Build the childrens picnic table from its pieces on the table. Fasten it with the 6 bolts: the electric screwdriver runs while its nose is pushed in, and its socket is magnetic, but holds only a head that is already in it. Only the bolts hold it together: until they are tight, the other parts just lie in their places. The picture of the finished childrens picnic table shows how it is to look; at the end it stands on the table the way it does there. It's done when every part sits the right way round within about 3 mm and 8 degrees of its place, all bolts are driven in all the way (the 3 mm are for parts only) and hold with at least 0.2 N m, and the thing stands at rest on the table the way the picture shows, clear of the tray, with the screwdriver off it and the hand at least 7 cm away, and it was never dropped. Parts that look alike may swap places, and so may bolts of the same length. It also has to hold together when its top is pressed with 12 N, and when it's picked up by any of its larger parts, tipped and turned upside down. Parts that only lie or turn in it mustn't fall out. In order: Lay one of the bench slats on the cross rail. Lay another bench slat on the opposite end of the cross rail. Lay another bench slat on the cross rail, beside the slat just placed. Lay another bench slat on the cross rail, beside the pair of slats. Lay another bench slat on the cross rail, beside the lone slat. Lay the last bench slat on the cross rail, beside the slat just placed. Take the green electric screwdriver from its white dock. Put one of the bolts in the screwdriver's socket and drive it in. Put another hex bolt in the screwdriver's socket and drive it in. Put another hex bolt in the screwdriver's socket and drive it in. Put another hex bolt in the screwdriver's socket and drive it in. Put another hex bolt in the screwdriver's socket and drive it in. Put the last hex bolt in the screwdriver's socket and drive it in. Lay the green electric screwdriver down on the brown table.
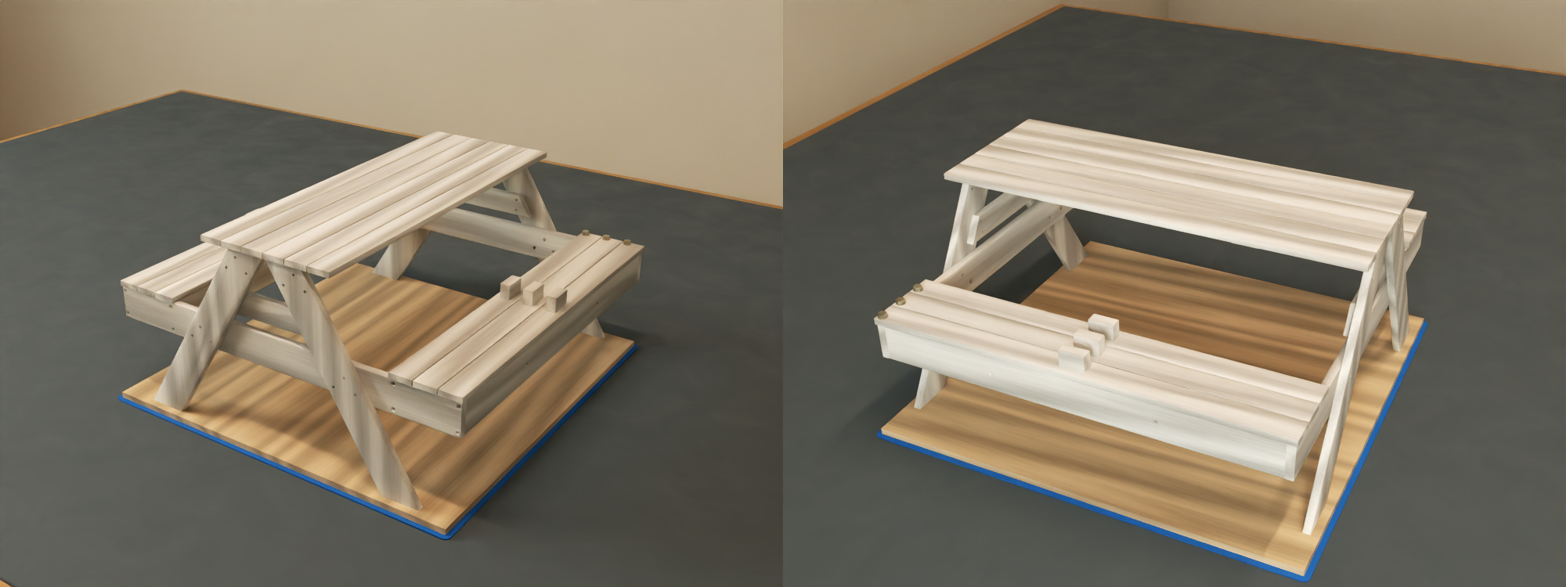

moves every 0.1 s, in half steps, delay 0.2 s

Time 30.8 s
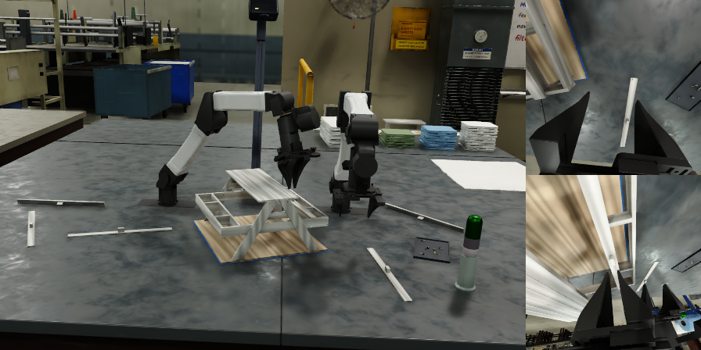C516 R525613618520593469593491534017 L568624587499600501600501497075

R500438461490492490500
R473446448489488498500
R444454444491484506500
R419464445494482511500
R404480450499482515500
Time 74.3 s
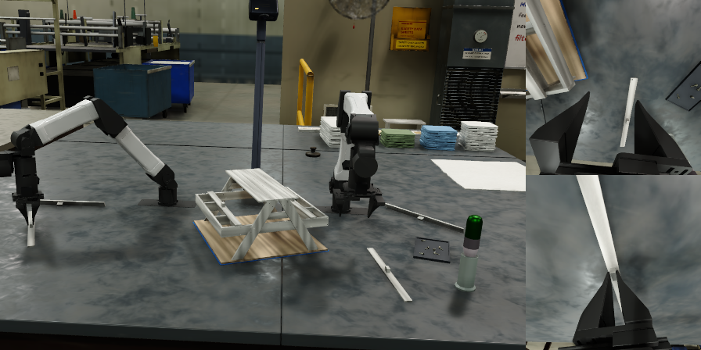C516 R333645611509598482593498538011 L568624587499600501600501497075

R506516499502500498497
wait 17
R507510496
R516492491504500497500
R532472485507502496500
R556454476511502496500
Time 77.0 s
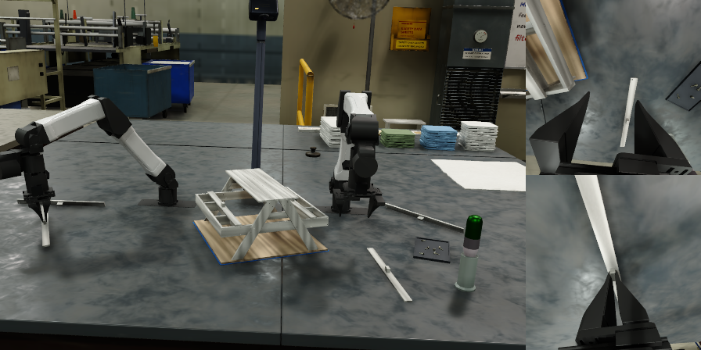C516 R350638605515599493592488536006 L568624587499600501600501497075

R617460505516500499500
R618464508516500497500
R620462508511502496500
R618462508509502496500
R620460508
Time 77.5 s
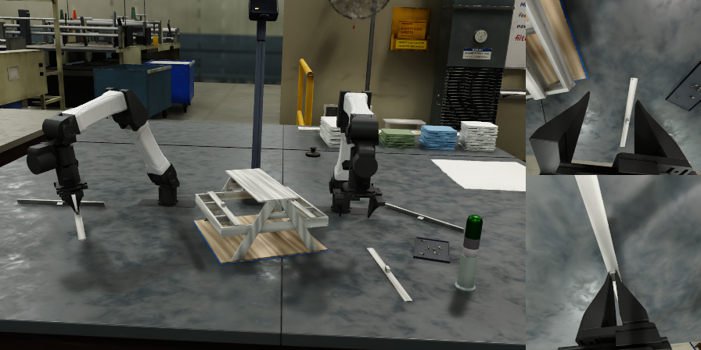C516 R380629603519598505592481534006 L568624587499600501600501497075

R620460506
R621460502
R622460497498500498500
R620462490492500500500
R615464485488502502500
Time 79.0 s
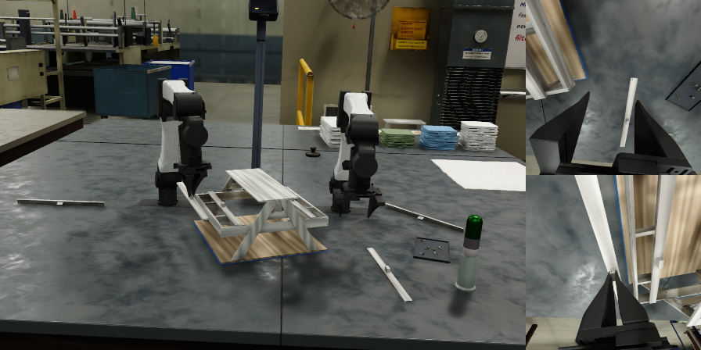C516 R459616597512599492593492535006 L568624587499600501600501497075

R546520505493502504500
R527520505
R513518503498502502500
hold
hold
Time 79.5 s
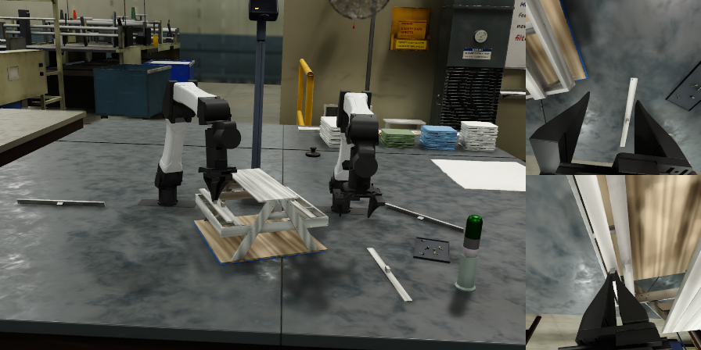C516 R471620599509599487594495534006 L568624587499600501600501497075

hold
hold
hold
R500506500
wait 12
R500506500
R500510498500502500500
R502512500
R506512501500502498500
R506512501
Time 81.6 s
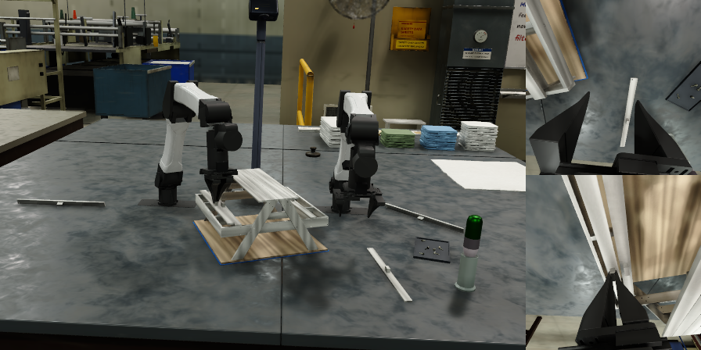C516 R472621599509599488594495534006 L568624587499600501600501497075

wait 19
R504502501
R502498502
R504496501500500498500
R508496500499500496500
R508496498
hold
hold
hold
hold
hold
hold
hold
hold
hold
hold
hold
hold
hold
hold
hold
hold
hold
hold
R506496499499500496504
R504496499500500498500
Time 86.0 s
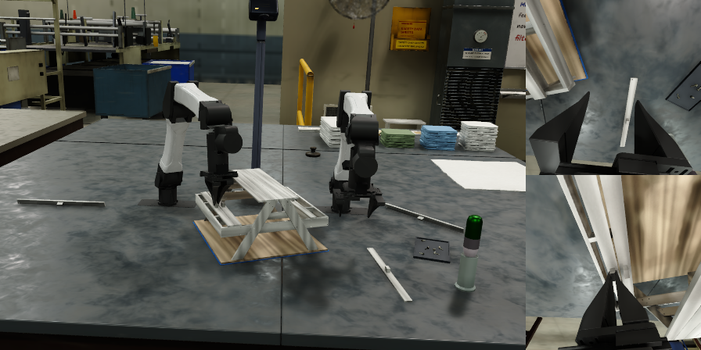C516 R472622599510599488594495533006 L568624587499600501600501497075

R502498502
hold
R502498502
hold
R502496502
R502492502498500498500
R500486502495500497500
R500480500493500495500
R502474502
R500472502493500495500
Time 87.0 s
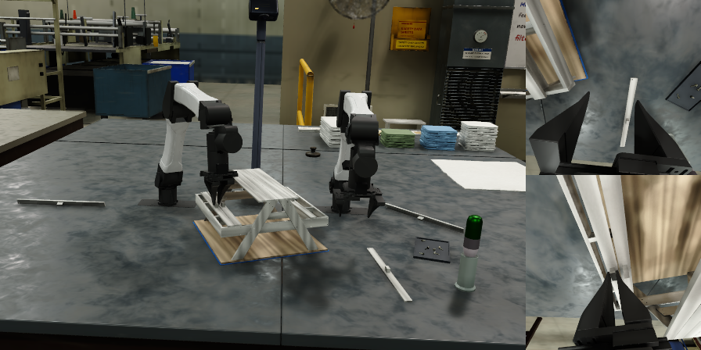C516 R472621599510599487594495533010 L568624587499600501600501497075

R500470502491500496500
R500466500491500494500
R500470502491500494500
R500474502
R500478500493500497500
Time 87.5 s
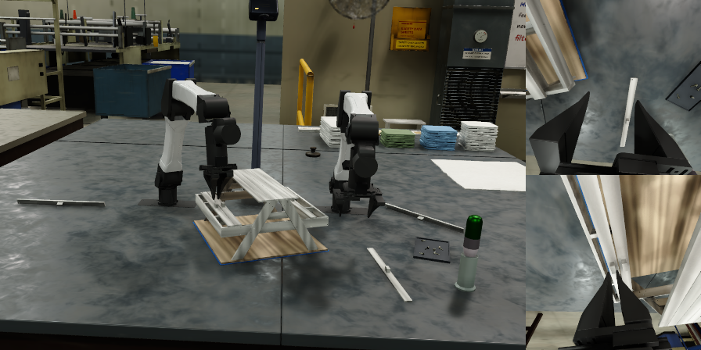C516 R472616599513598483594494533010 L568624587499600501600501497075

hold
R500484500495500497500
hold
hold
hold
hold
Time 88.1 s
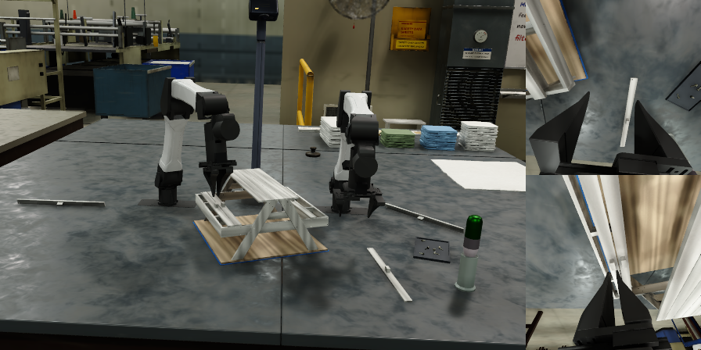C516 R472615599513597481594493533010 L568624587499600501600501497075

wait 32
R496486503498500498519
R483478506500500498500
R466472511502500500500
R438478517506500501500
R417490525511500502500
R401502537515502501500
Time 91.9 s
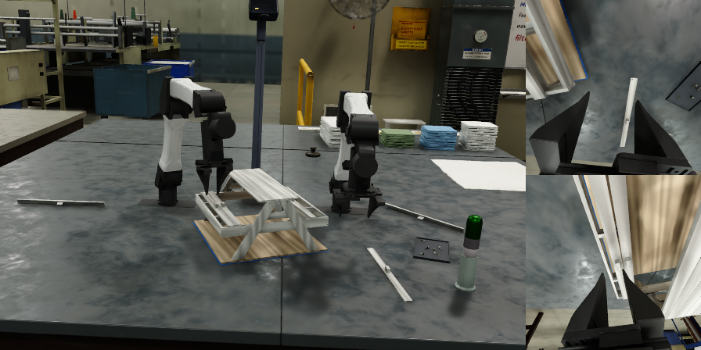C516 R463613601512598484594493533029 L568624587499600501600501497075

R397510546519502502500
R397512554518502500500
R402512559516502501500
R405514564516502499500
R407516566514504499500
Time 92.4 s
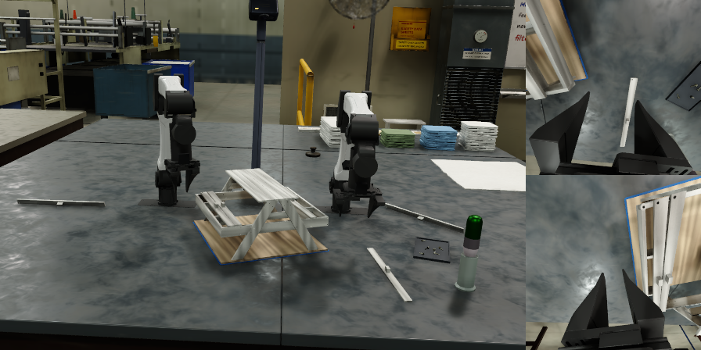C516 R441616609509599496595492529029 L568624587499600501600501497075

R409518566514504499500
R409516566513504502500
R407516564511504502500
R404516560509506502500
R399518555507506505500
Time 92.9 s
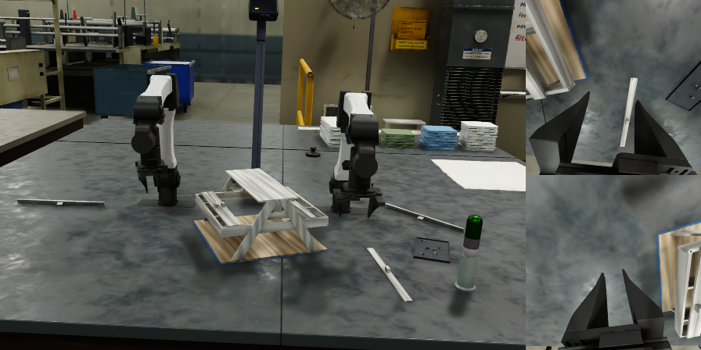C516 R416621624508600506597491524029 L568624587499600501600501497075

R396520550505504505500
R395520544505504505500
R392520541507504505500
R393518536507504507500
R388518533506504507500
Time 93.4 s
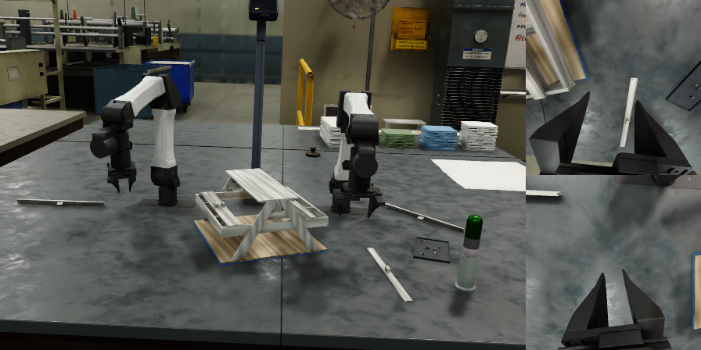C516 R394625634505599509598493519029 L568624587499600501600501497075

R386514534504502507500
R387510537502502508500
R390512543502502508500
R395514546503502505500
R403516546503502505500
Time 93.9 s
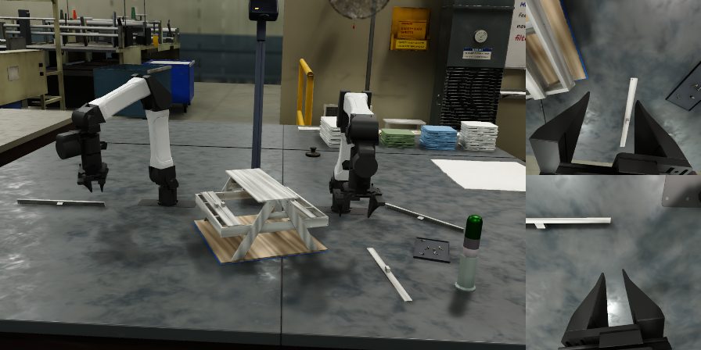C516 R369629644501599513599497515029 L568624587499600501600501497075

R413516544503502504500
R429514541503502504500
R440514535
R453514528
R463514520
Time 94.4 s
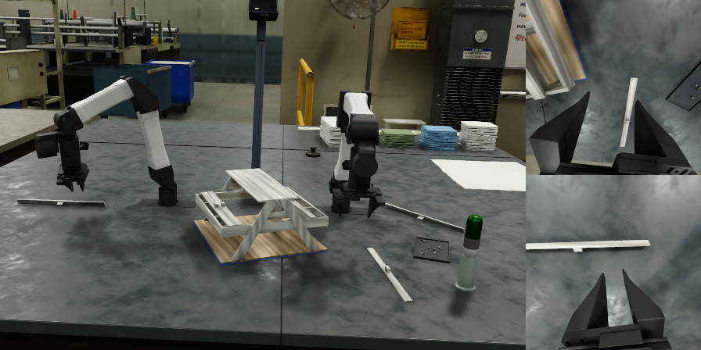C516 R351633655501599515599497513029 L568624587499600501600501497075

R476508511
hold
hold
hold
hold
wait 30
